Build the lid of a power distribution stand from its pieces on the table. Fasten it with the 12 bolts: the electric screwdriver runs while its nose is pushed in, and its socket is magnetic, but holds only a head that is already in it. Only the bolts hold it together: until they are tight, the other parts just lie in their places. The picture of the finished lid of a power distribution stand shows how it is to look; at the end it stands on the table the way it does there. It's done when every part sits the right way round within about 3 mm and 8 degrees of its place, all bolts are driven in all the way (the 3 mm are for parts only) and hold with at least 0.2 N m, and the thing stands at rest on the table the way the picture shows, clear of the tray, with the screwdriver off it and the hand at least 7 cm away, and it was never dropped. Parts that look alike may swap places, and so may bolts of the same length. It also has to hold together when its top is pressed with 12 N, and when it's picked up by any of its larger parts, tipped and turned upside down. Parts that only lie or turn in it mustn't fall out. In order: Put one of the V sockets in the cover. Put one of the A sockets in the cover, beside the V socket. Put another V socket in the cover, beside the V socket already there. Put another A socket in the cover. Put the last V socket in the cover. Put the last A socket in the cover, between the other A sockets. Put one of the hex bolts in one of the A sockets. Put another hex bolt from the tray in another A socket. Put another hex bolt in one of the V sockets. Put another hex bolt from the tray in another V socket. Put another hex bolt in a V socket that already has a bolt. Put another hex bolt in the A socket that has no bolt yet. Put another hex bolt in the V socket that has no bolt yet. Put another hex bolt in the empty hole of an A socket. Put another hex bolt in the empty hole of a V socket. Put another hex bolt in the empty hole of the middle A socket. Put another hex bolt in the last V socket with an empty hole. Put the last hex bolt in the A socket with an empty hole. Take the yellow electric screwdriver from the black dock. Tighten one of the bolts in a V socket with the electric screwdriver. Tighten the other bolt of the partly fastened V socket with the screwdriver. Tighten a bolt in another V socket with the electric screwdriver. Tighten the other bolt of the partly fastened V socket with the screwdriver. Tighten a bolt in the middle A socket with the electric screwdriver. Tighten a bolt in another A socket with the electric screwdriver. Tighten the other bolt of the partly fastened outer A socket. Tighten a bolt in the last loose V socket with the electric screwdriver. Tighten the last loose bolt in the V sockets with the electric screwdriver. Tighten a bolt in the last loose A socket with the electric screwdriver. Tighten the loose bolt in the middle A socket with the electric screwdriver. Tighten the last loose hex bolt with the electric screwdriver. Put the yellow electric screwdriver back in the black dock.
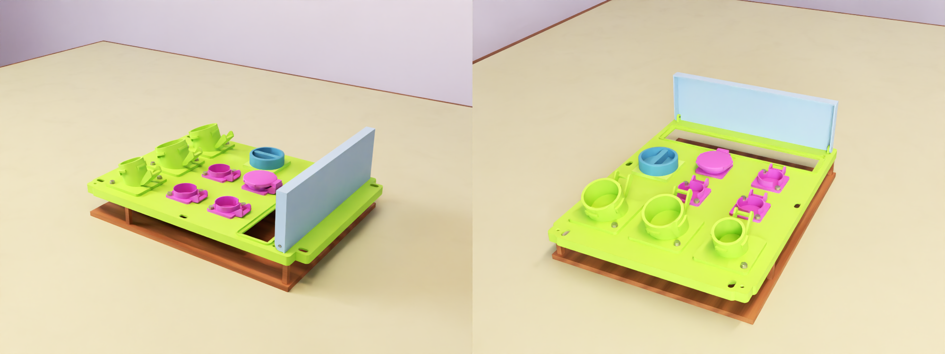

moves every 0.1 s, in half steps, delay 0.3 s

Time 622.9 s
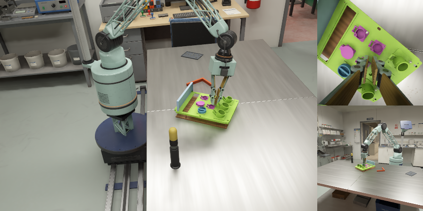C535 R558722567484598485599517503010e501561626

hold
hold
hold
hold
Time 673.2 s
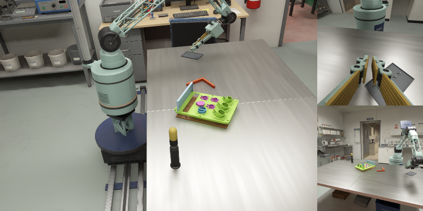C535 R547715736422557473478515596011e535586736

R500544513506498504500
R500530500
R502520499
R501514497
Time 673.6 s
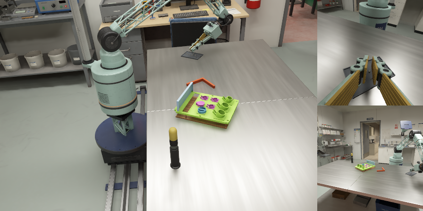C535 R548724751423554467463504593011e537597750

R500510500
R500506500
R500506500
hold
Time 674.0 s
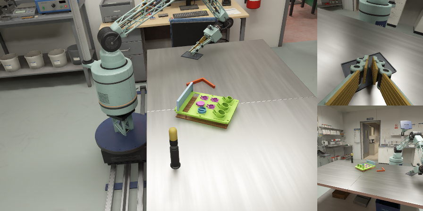C535 R548729751422554468463502593011e539601750

R500504500
R502504499
hold
hold
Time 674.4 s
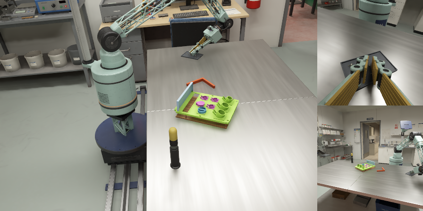C535 R547731751422554468463502593011e539602750

hold
hold
hold
hold
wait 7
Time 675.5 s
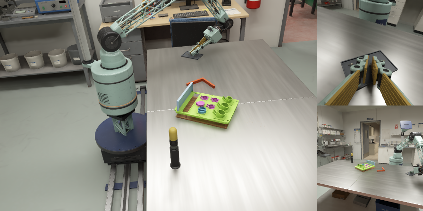C535 R548731751422554468463502593011e540602750

hold
hold
hold
R500500500500500500489
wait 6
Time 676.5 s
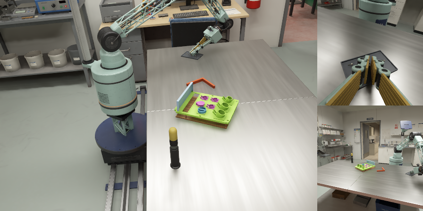C535 R548731751422554468463502593006e540602750

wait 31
R500496500
R498492501
R500484500
R502478495
R505474473496506497500
R506474448493514495500
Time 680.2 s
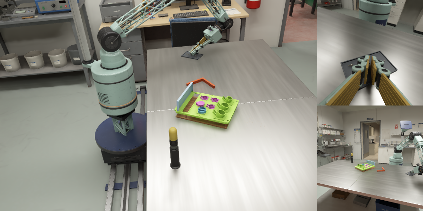C535 R547730751422554468463502593006e539602750

R508476422489522492500
R512478407487526491500
R514484397484526490500
R515484399483526488500
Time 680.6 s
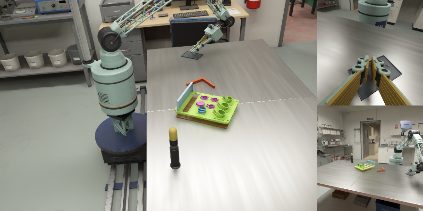C535 R548725744422556471470506595006e539597745

R512486403482526487500
R512488403481526485500
R512488403479526486500
R513488404479526486500
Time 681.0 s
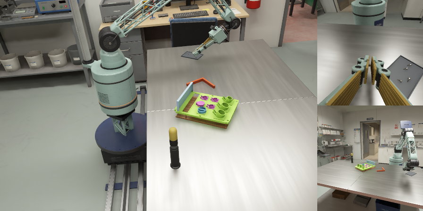C535 R551721723421559482491518598006e540589726

R515488408479526486500
R513490409481524485500
R513490409479526486500
R511490410479526486500
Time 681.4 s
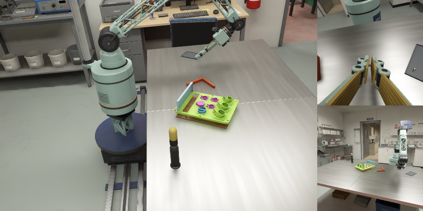C535 R553719703424565489513531594006e539582708

R511492414479526486500
R510494417479526486500
R512494416479526486500
R511494414479526486500
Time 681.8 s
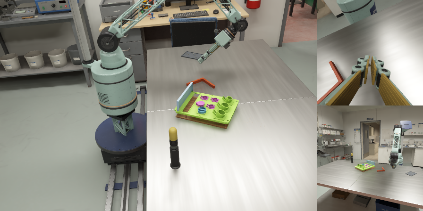C535 R555717684429571495535541584006e535576692

R514494415479526486500
R514494415479526486500
R515494412479528486500
R512494411481528485500
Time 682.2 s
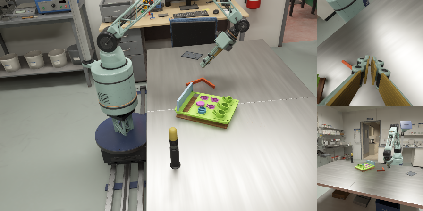C535 R557716667435576499555548568006e531572679

R511494414481528485500
R511494419479528486500
R513492418479528486500
R513492413480526487500
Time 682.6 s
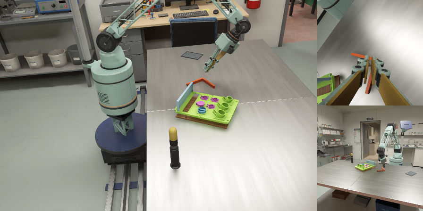C535 R559715649443582502572549548006e526568667

R511492410480528487500
R511494410482528487500
R510494408481528485500
R512494407481528485500
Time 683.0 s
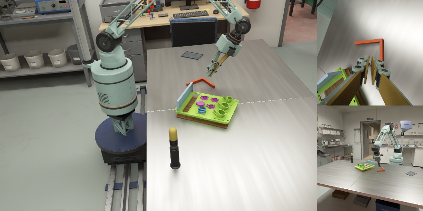C535 R562713632451587502585547525006e520565657

R512494403482528487500
R513494400482528487500
R511498396482528487500
R509498397482526487500
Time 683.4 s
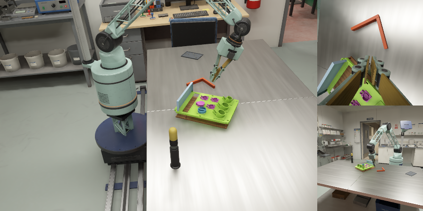C535 R564712613459591501591541500006e515563647

R511504405485522487500
R514510420486518489500
R510522448490512494500
R505532478
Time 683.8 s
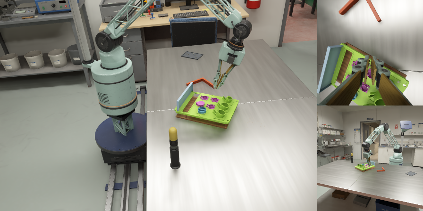C535 R566712591467594499592532478006e511564636

R503528496
R503520501
R501512502
R502510499
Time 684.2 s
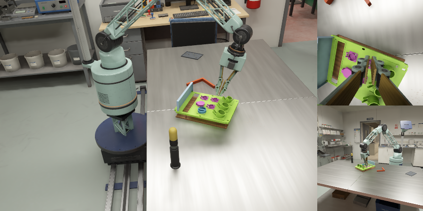C535 R568717582470595498591528469006e511567630

R502508499
R502508499
hold
hold
